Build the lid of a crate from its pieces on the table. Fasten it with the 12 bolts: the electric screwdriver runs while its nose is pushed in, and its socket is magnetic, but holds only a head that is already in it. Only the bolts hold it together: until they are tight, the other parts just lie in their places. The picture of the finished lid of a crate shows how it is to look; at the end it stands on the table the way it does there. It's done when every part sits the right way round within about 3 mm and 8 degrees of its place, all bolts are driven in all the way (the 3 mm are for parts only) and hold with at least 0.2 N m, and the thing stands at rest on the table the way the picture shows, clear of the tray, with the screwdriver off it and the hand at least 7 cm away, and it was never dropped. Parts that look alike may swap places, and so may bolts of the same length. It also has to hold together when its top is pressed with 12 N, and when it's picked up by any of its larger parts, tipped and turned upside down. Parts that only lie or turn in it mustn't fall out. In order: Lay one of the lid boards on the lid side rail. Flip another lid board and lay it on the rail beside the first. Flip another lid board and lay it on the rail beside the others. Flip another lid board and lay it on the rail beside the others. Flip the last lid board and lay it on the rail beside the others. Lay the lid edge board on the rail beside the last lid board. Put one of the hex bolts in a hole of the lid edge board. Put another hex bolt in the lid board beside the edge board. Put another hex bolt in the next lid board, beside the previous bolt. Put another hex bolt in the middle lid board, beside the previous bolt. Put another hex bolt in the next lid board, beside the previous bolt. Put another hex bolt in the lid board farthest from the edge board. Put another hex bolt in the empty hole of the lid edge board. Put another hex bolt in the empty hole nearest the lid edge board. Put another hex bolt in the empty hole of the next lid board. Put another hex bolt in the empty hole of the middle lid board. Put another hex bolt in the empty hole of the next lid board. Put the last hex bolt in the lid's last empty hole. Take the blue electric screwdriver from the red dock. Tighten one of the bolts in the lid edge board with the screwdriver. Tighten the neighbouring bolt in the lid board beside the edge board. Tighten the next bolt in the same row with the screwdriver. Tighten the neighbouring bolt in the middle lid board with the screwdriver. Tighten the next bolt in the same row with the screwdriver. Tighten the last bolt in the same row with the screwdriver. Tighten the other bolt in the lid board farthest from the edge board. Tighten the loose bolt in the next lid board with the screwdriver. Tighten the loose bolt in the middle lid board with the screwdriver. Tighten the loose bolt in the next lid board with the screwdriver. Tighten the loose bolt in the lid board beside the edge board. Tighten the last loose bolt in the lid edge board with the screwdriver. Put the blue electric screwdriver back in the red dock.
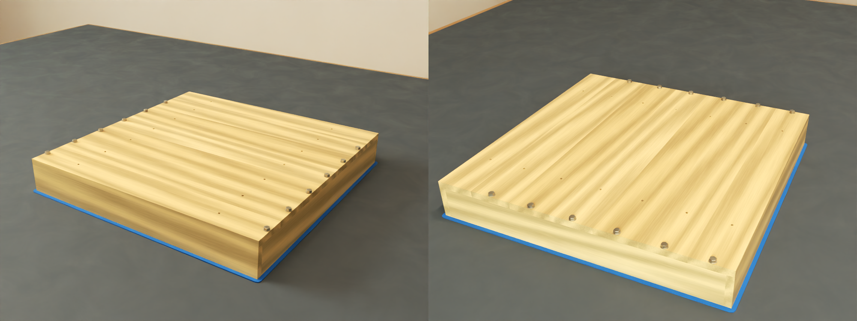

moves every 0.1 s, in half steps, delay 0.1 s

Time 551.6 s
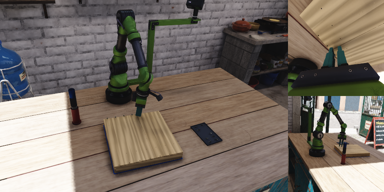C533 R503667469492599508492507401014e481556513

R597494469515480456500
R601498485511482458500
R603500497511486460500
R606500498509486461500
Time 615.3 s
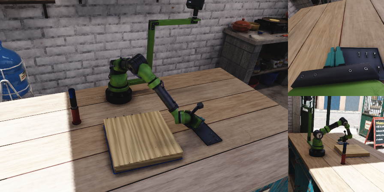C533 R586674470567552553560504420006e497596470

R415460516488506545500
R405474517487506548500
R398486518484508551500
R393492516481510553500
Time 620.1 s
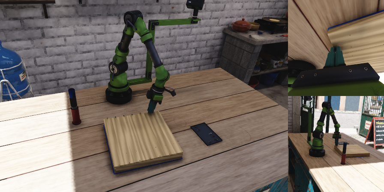C533 R517671481479598496519500402006e490557518

hold
R499510503
R499504503
R497500504
R497498504
R497498499
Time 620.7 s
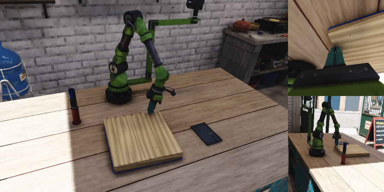C533 R517671481480598496519500402006e489557518

R502500499
R504502500
R501502502
hold
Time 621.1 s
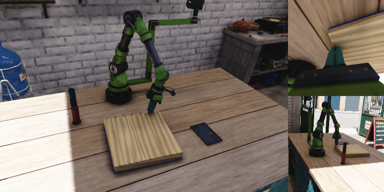C533 R517671481480598496519500402006e490557518

R497500499
R498502496
R502502499
R502502504
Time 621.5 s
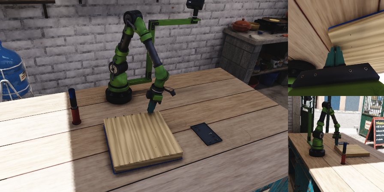C533 R517671481480598496519500402006e489557518

R499502503
R496502500
R497504499
R500506500
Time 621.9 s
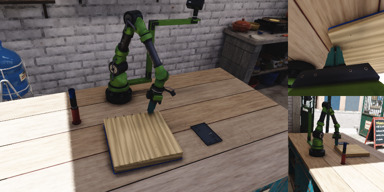C533 R517672481480598496519500402006e490557518

hold
R502502499
hold
hold
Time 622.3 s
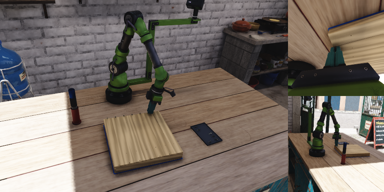C533 R517673481480598496519500402006e490558517

hold
hold
R500500500500500500514
R500500500500500500508
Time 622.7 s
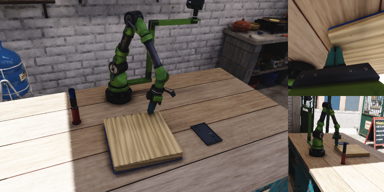C533 R517673481480598496519500402006e490558517

hold
hold
hold
hold
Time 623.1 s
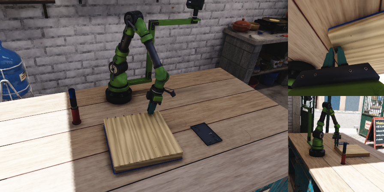C533 R517673481480598496519500402014e490558517

hold
hold
hold
hold
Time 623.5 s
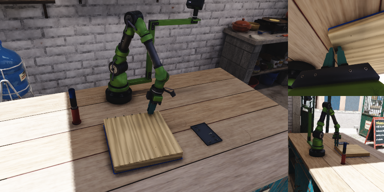C533 R517673481480598496519500402014e490558517

hold
hold
hold
hold
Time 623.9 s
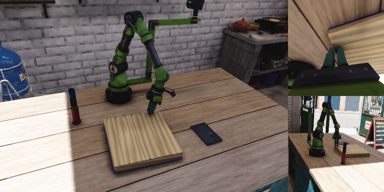C533 R517673481480598496519500402014e490558517

hold
hold
hold
hold
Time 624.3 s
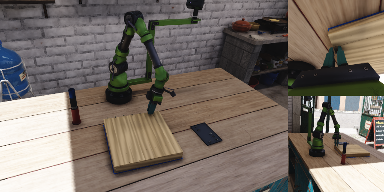C533 R517673481480598496519500402014e490558517

hold
hold
hold
hold
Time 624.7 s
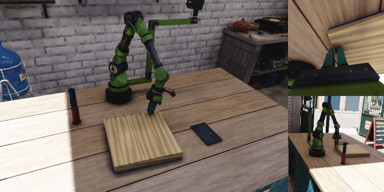C533 R517673481480598496519500402014e490558517

hold
hold
hold
hold
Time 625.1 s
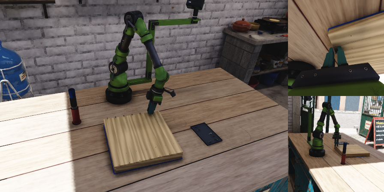C533 R517673481480598496519500402014e490558517

hold
hold
hold
hold
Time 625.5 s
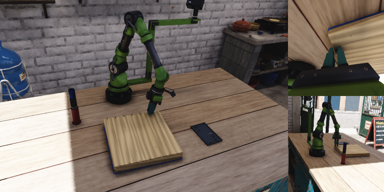C533 R517673481480598496519500402014e490558517

hold
hold
hold
hold
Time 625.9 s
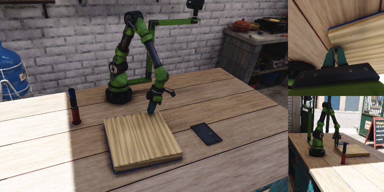C533 R517673481480598496519500402014e490558517

hold
hold
hold
hold
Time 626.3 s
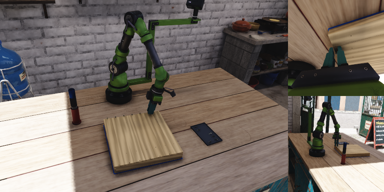C533 R517673481480598496519500402014e490558517

hold
hold
hold
hold
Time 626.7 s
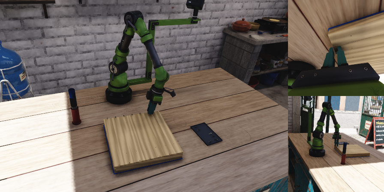C533 R517673481480598496519500402014e490558517

hold
hold
hold
hold
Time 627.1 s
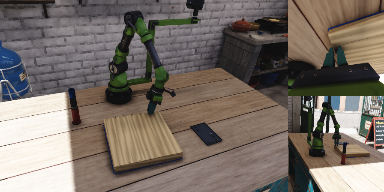C533 R517673481480598496519500402014e490558517

hold
hold
hold
hold
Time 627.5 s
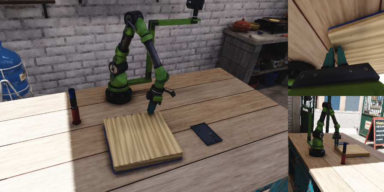C533 R517673481480598496519500402014e490558517

hold
hold
hold
hold
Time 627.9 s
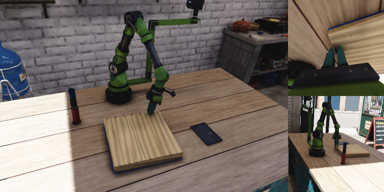C533 R517673481480598496519500402014e490558517

hold
hold
hold
hold
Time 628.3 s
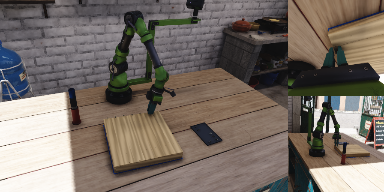C533 R517673481480598496519500402014e490558517

hold
hold
hold
hold
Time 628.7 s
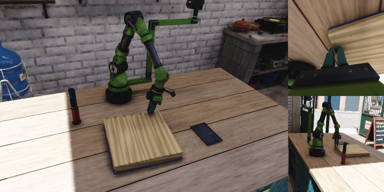C533 R517673481480598496519500402014e490558517

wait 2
R500498500
R504492498500498500500
R510484493502492499500
R521478484504482500500
R536476474506470499503
